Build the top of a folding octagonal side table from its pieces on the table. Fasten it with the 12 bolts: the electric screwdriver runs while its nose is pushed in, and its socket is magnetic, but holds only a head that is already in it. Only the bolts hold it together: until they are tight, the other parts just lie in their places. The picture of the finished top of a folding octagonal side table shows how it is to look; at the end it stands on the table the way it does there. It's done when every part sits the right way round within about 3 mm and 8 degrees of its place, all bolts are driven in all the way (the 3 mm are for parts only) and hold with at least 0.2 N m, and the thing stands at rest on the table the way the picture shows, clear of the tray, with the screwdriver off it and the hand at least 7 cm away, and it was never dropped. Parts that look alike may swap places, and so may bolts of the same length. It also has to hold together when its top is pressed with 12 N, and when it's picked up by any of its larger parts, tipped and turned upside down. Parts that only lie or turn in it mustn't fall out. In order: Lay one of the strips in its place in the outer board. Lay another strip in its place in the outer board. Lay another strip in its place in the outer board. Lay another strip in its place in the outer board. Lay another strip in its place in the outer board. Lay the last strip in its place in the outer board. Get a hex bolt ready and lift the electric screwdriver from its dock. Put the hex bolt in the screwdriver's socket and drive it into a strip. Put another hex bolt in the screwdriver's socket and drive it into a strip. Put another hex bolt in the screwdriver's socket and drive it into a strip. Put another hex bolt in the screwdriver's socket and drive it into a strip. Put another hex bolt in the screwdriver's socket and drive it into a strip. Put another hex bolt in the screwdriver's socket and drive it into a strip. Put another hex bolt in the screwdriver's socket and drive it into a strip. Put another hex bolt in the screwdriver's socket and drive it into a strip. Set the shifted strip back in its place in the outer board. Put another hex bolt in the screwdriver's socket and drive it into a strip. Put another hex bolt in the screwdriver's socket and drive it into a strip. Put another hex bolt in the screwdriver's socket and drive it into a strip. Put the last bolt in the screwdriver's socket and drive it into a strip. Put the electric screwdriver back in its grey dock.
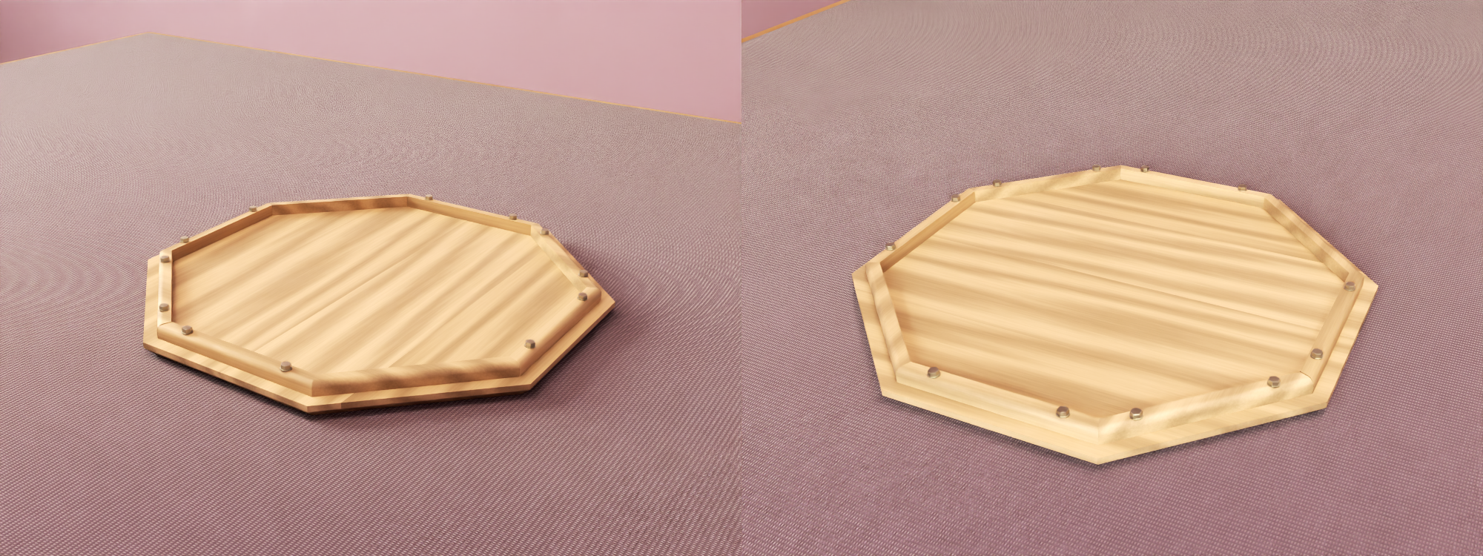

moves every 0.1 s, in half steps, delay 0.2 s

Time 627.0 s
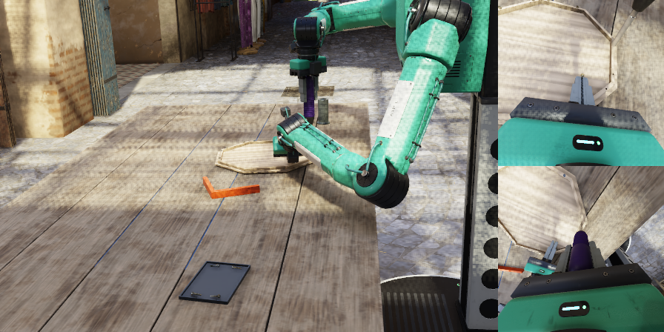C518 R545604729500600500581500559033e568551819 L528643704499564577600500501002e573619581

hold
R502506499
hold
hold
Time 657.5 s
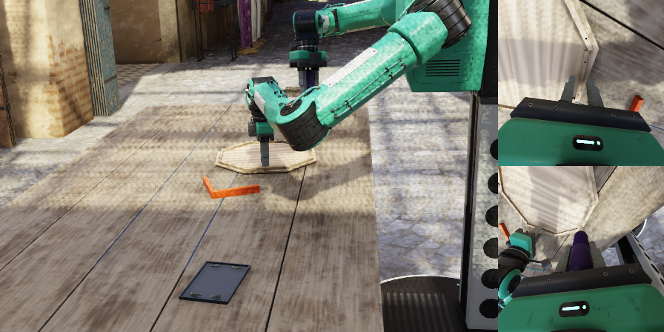C518 R544598722499597476581515557033e574553822 L508640685499600500508500400024e532588595

L502508499
L502506499
hold
L502500499
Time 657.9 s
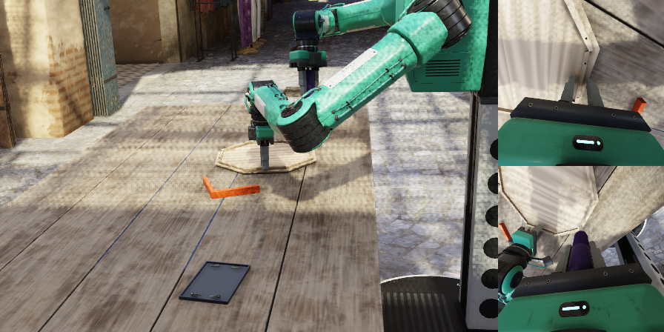C518 R544598722499597476581515557033e574553822 L508642685499600500508500400024e532588595

L502500499500500500476
hold
hold
hold
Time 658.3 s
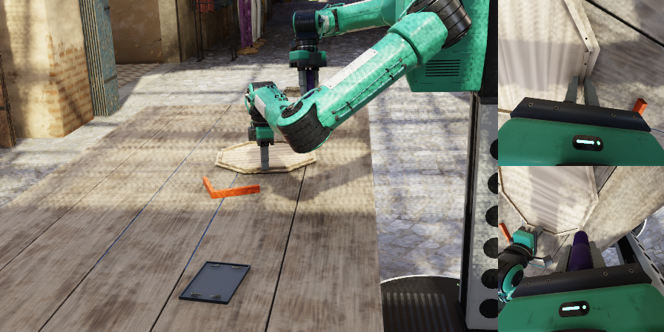C518 R544598722499597476581515557033e574553822 L508643685499600500508500400008e532589595

hold
hold
hold
hold
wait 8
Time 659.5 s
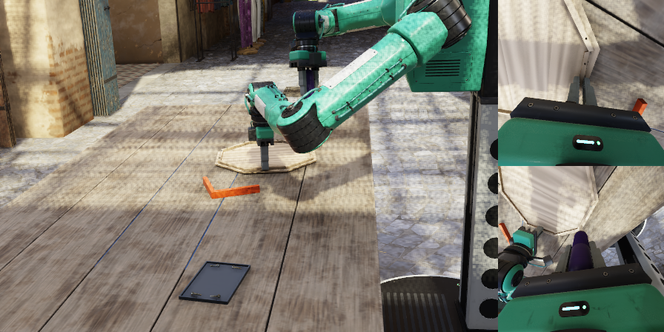C518 R544598722499597476581515557033e574553822 L508643685499600500508500400008e532589595

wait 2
L500496500
L501494502
L500490500
L500488500
L502488499
L501488497501502502500
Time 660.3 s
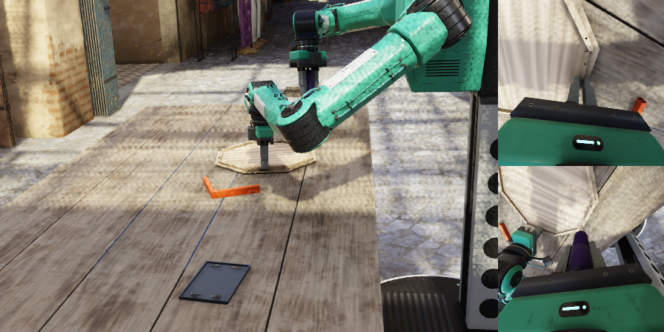C518 R544598722499597476581515557033e574553822 L508642685499600500508500400008e532588595

L503488493500504500500
L504490488499506498500
L506492480501510497500
L507494474501512497500
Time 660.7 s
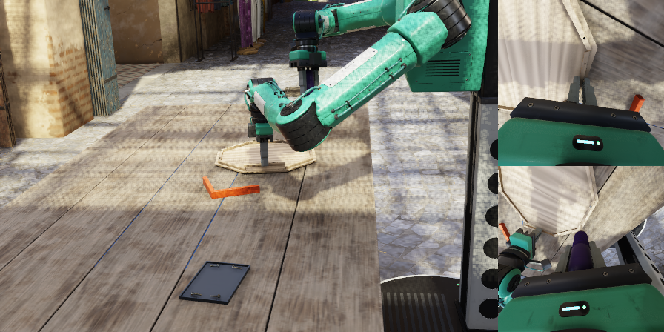C518 R544598722499597476581515557033e574553822 L508640684499600499505500400008e532587594

L505496478500510500500
L502498487500506500500
hold
hold
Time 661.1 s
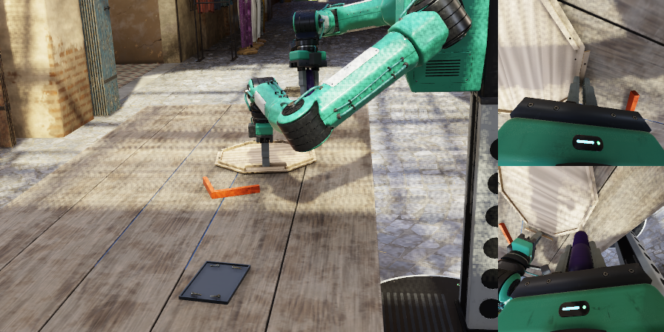C518 R544598722499597476581515557033e574553822 L509639680500600500498500400008e532586590

hold
hold
hold
hold
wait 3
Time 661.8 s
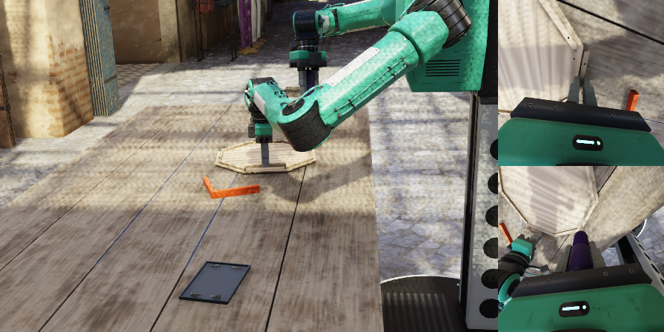C518 R544598722499597476581515557033e574553822 L509639680500600500498500400008e532586590

hold
hold
hold
hold
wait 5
